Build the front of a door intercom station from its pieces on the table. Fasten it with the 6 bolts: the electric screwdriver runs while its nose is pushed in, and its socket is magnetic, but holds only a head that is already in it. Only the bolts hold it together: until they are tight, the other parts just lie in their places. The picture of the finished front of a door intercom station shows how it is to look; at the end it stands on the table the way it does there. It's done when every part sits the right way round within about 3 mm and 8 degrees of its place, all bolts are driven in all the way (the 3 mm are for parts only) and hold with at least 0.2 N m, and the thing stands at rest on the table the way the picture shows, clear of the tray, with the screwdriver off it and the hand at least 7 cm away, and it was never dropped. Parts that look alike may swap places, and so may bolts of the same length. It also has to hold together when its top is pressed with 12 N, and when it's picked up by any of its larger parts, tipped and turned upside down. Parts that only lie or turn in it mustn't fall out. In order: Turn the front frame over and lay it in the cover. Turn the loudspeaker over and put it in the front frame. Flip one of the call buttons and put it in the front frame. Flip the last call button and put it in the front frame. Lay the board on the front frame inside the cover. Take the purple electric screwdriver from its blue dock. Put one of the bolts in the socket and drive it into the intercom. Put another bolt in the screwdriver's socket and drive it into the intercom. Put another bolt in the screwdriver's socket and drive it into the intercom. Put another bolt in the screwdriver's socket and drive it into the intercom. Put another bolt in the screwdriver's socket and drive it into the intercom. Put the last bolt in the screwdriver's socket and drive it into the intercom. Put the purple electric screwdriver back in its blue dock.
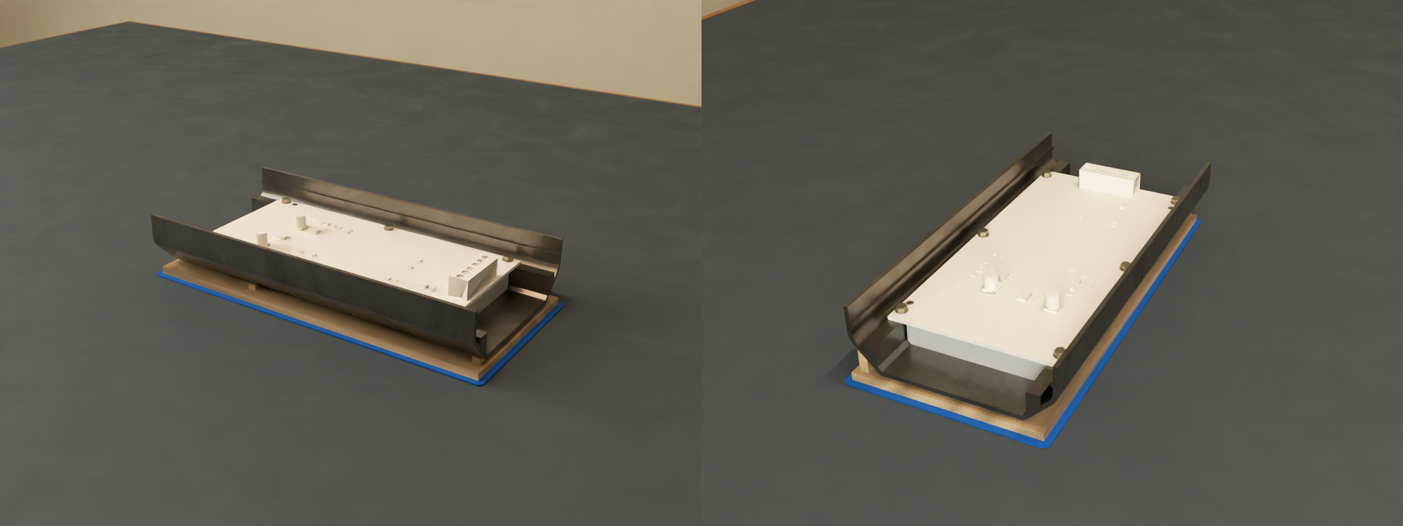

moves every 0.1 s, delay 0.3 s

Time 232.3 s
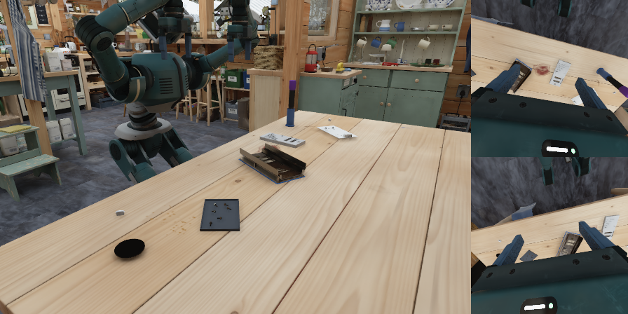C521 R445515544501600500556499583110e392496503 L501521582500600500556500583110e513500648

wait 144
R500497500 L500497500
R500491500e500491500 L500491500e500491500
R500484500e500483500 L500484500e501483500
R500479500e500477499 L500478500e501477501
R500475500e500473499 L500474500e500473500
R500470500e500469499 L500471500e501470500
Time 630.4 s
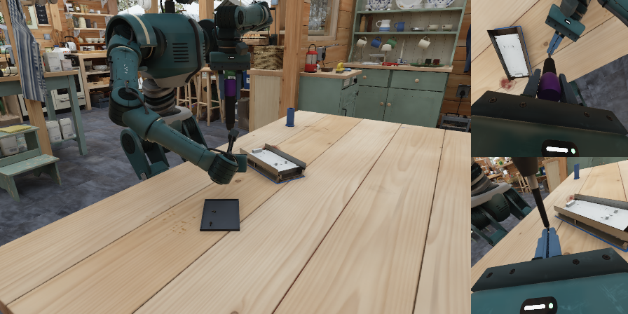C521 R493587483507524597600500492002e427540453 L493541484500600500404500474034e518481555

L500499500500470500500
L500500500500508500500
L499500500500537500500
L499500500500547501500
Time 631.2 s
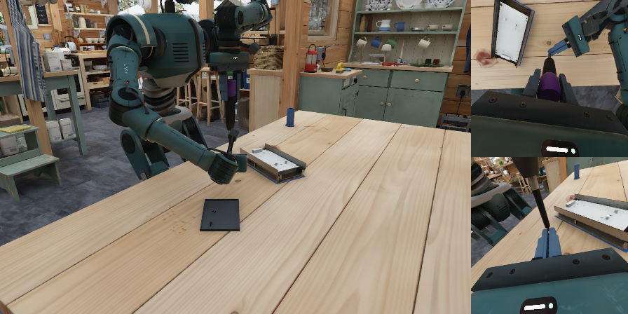C521 R493587483507524597600500493002e427540453 L493541484500600500418500442034e517480555

L500500500500505501500
L500499500
hold
hold
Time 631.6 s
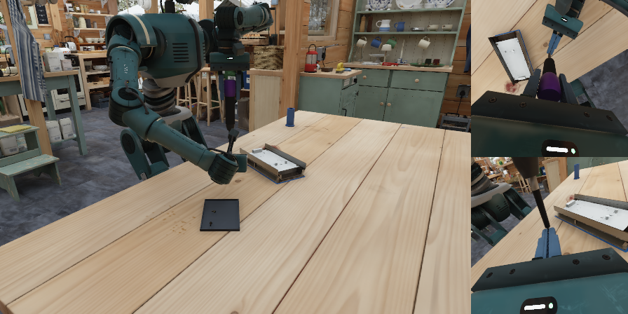C521 R493586483507524597600500493001e427540453 L493542484500600499400500492034e518482555

hold
L499499500
hold
hold
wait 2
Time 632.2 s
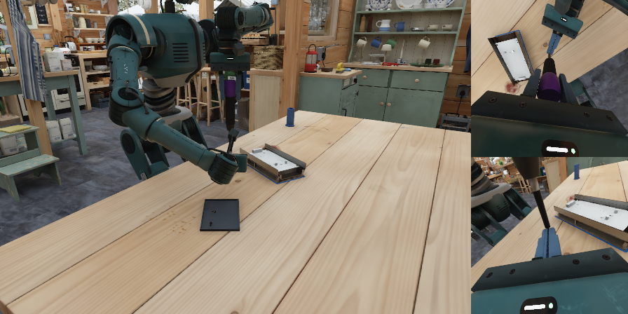C521 R493586483507524597600500493001e427540453 L493542484500600499400500493034e518482555

hold
hold
hold
hold
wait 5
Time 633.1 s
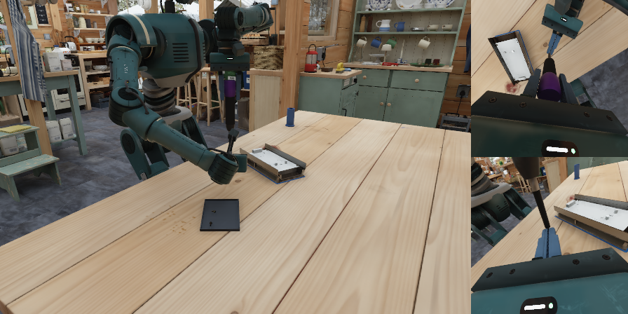C521 R493586483507524597600500493001e427540453 L493542484500600499400500493034e518482555

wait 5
L500499500501497501500
L500499500501484501500
L500499501500472501500
L499498501500467501500e496492501
L499499500500470501500
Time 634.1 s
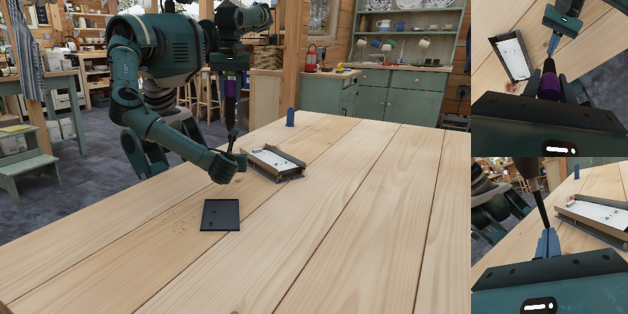C521 R493586483507524597600500493001e427540453 L493542484500600500400500491034e518482555

L499499500500482500500
L500499500
hold
hold
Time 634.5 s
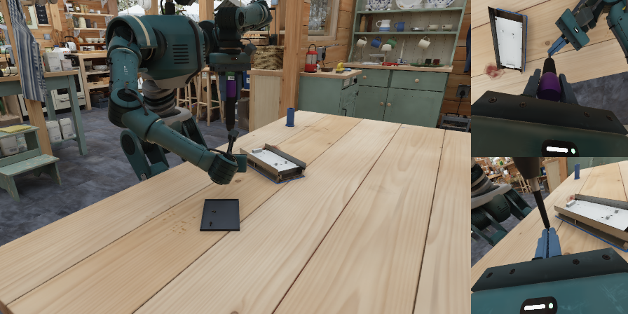C521 R493587483507524597600500493002e426541453 L493542484500600500414500449034e517480555

L500500500
hold
L500500500500500501500
hold
hold
